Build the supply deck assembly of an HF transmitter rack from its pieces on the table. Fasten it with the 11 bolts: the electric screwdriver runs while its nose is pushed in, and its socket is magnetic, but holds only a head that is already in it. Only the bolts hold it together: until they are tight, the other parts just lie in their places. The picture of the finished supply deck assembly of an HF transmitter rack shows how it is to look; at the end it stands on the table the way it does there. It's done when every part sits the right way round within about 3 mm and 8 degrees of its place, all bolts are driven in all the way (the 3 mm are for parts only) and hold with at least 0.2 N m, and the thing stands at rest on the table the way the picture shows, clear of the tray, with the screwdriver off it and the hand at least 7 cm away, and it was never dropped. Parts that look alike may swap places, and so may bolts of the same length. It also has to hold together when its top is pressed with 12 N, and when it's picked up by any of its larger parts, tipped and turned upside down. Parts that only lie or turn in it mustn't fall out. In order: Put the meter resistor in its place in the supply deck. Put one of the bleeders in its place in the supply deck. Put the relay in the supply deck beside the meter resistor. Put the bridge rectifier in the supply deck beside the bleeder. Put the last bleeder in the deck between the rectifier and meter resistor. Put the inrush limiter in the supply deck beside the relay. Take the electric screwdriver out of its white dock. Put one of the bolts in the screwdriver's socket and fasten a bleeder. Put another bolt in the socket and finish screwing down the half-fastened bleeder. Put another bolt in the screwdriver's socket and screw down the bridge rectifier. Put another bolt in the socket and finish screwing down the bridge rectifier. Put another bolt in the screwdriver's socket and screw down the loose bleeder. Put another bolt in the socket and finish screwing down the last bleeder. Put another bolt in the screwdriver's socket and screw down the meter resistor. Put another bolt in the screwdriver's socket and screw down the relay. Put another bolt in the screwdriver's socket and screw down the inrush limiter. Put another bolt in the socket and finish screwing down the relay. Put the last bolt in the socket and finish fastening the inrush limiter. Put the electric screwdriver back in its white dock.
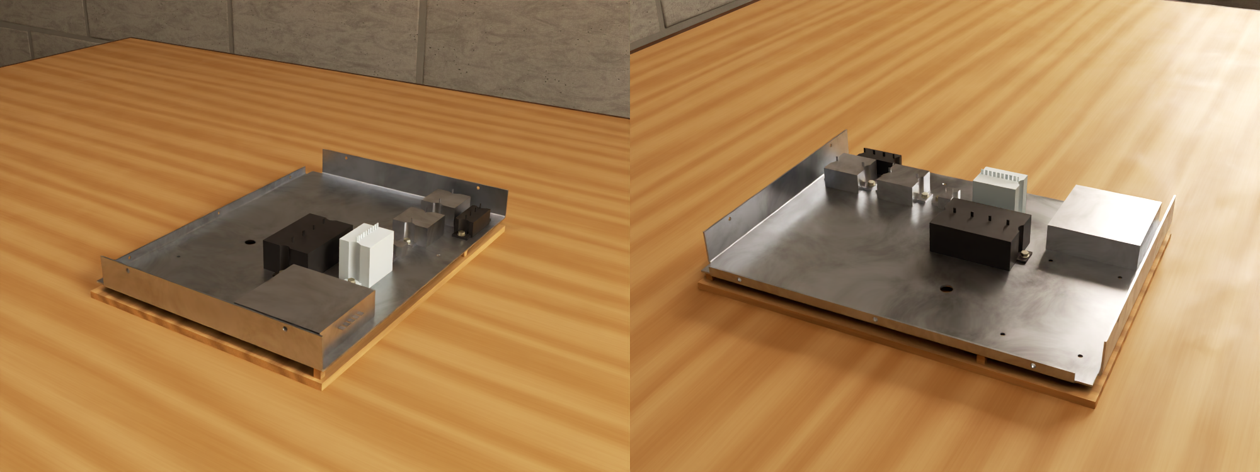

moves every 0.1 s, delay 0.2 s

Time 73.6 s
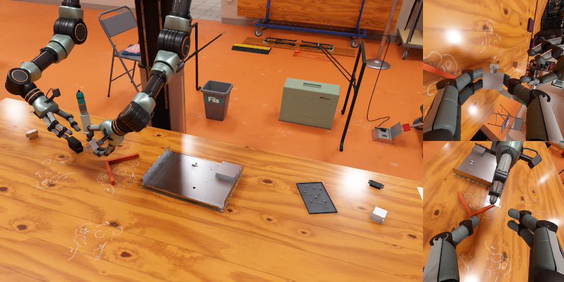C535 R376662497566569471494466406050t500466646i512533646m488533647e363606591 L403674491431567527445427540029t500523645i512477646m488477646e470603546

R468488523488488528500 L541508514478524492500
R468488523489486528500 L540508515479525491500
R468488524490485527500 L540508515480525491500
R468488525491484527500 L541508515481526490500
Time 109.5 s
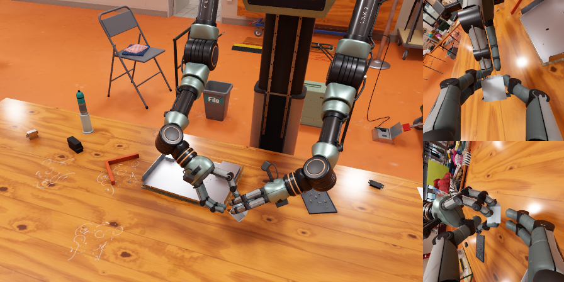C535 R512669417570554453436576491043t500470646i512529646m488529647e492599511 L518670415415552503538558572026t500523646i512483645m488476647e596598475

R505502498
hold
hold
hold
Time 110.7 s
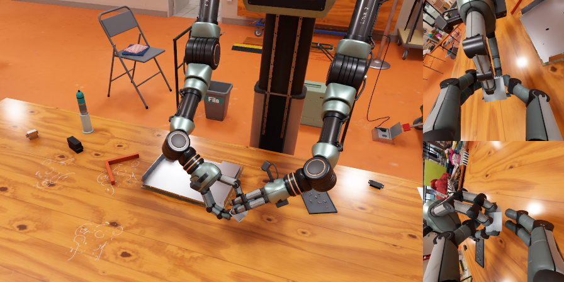C535 R516672414570555453435576492036t500473646i512526647m488526647e493597507 L518670415414552503538558572026t500523646i512483645m488476647e596598475

Rt500504498i500499499m500498499
Rt500510495i500495497m500494497
Rt500516493i500491496m500490496
Ri500490496
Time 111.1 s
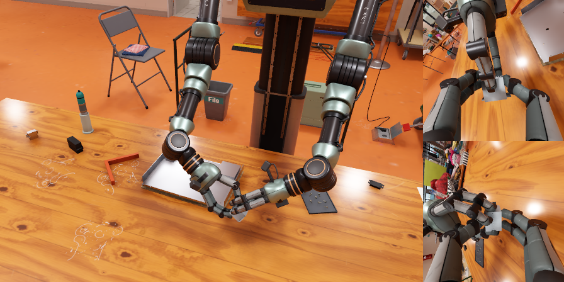C535 R516672414570555453435576492025t500478646i512520647m488520647e493597507 L518671415414552504538558572026t500523646i512483645m488476647e596598475

Rt500516494i500488496m500488496
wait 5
Lt500495499m500508498
Lt500498499m500503499
Lt500501500i500499500m500499500
Lt500502500i500498500m500498500
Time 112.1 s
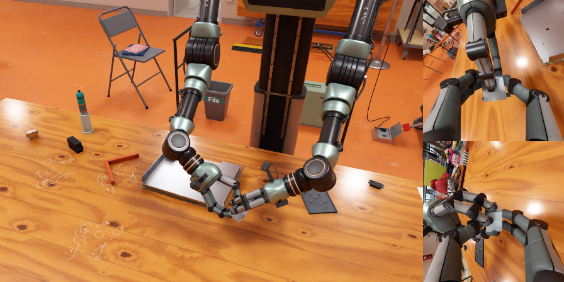C535 R516672414570555453435576492023t500480645i512520646m488520646e493597507 L518671415414552504538558572026t500523646i512483645m488476647e596598475

Lt500503500i500496500m500497500
Lt500504500i500495500m500496500
Lt500512500i500485501m500489500
L500499501t500510500i500486502m500492500
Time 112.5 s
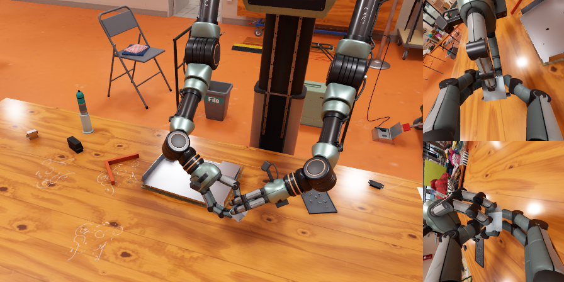C535 R516672414570555453435576492023t500480645i512520646m488520646e493597507 L518670415414552503538558572031t500525646i512482645m488474647e596598475

Li500488501
hold
Li500497500
hold
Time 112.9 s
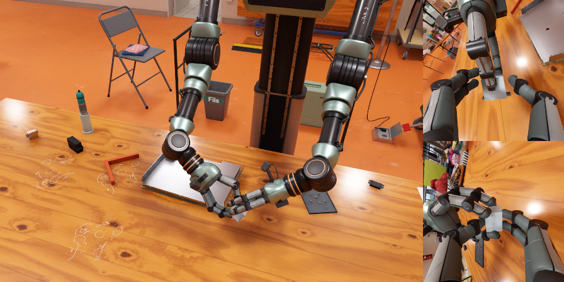C535 R516672414570555453435576492023t500480645i512520646m488520646e493597507 L518671414414552503538558572053t500536646i512467646m488465647e596598475

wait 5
L503497502
Rm500487495 L505496502
L508495501
L511492500
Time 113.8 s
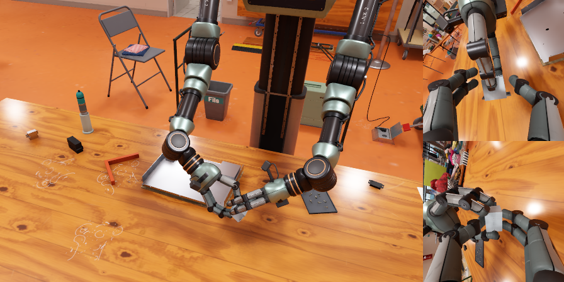C535 R516672414570555453435576492023t500480645i512520646m488520646e493597507 L519670415415552503538558572054t500536646i512465646m488465647e597599476

Rm500488496 L515490501
L517489501
L515490501
L512492501
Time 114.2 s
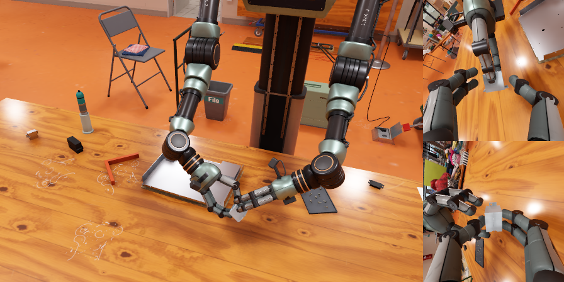C535 R516672414570555453435576492023t500480645i512520646m488520646e493597507 L524667414415552503538558572055t500536646i512465646m488465647e599601479

L507495501
hold
hold
hold
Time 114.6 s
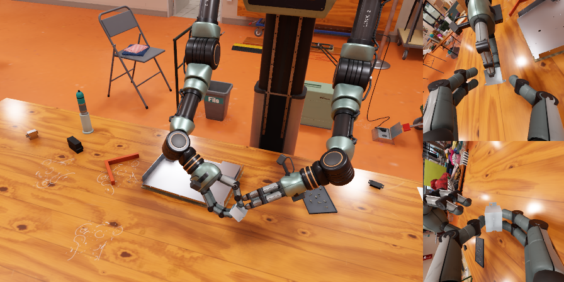C535 R516672414570555453435576492023t500480645i512520646m488520646e493597507 L528665414415552503538558572055t500536646i512465646m488465647e603603482

hold
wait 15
B499500508
B497500523
R501498501 B494500539
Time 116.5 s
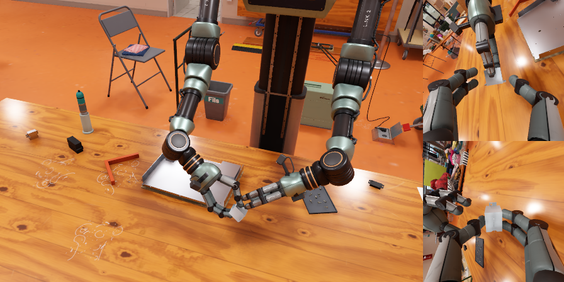C535 R517672414570555454435576491023t500480645i512520646m488520646e494597506 L529665414415552503538558572055t500536646i512465646m488465647e604603482

B492499552
B490499563
B490499567
B490499567
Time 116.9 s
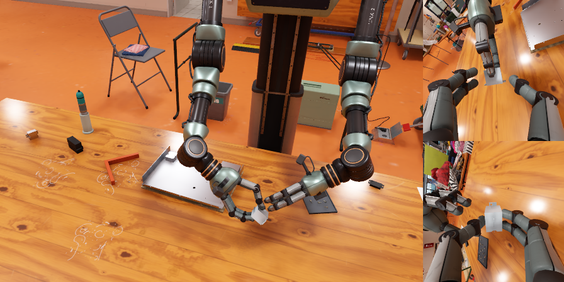C535 R534672412575554463437576484023t500480645i512520646m488520646e498597502 L546665413415552493529558576055t500536646i512465646m488465647e610603488

Rm500487496 B491499563
B492500553
B494500539
B497500523
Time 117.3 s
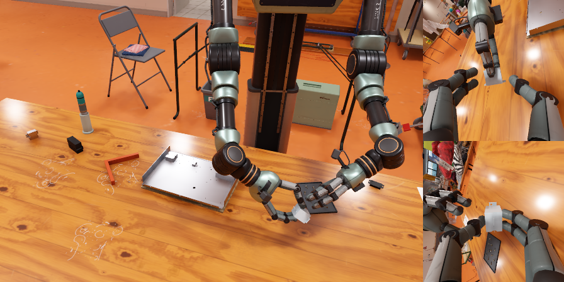C535 R564672413581555479442576471023t500480645i512520646m488520646e511597492 L575665417418552475512558580055t500536646i512465646m488465647e623603505

hold
hold
hold
hold
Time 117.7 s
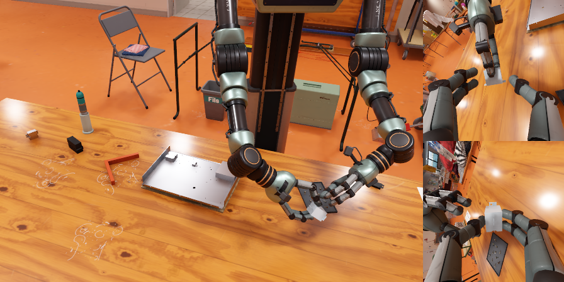C535 R569672414582555483443576468023t500480645i512520646m488520646e514597491 L581665418419552471509558581055t500536646i512465646m488465647e625602509

Rt500515495
hold
hold
hold
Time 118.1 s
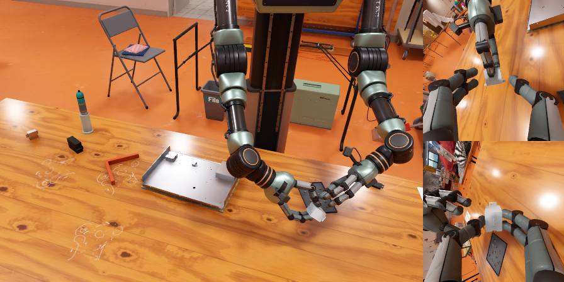C535 R569672414582555482443576468023t500480645i512520646m488520646e514597491 L580665418419552472509558581055t500536646i512465646m488465647e625603508

hold
hold
hold
hold
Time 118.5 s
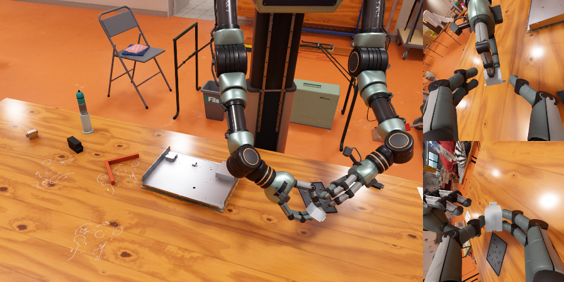C535 R569672414582555482443576468023t500480645i512520646m488520646e514597491 L580665418419552472509558581055t500536646i512465646m488465647e625603508

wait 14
R497499505497497502500 L502498502499500499500
R493499509492493504500 L505497504498501497500
R487500515486488506500 L508496507497502495500
R483501521481484509500 L511495508496502493500
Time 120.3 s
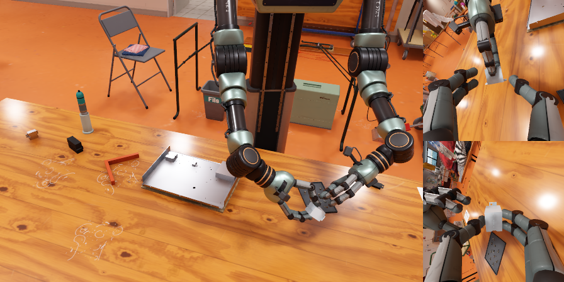C535 R568672414581556483442574464023t500480645i512520646m488520646e514597492 L581665418420552471510559580055t500536646i512465646m488465647e625603509

R481501524478481511500 L513494508495502492500
R481501525477479511500 L515494509495502491500
R480502524477478511500 L517494511494503489500
R479503525477477511500 L519493511493504487500
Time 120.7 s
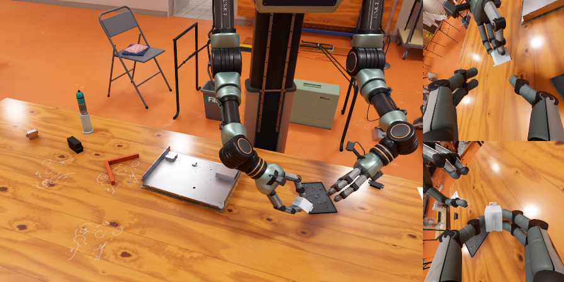C535 R560673424576563486448547428023t500480645i512520646m488520646e510604505 L587663422426560470520562576055t500536646i512465646m488465647e626605516

R479502525478476511500 L520492512493504487500
R480502525479475511500 L520492512493504487500
R480502524480475511500 L520492512494505487500
R479503525480474511500 L520492512494505487500
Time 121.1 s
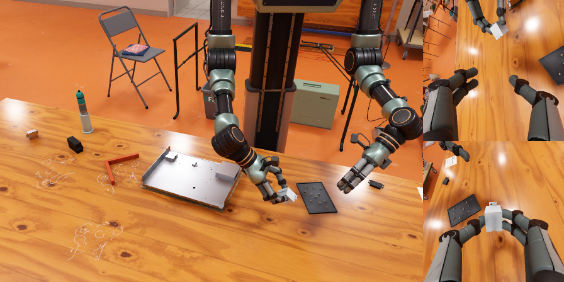C535 R551674434569572490473512404023t500480645i512520646m488520646e507607516 L595660426436570467536564567055t500536646i512465646m488465647e628607525

R479502525481474510500 L520493512494505487500
R480502524482474510500 L519494512494505487500
R479502524483473510500 L519493512494505487500
R479502525483471510500 L520493512494506486500
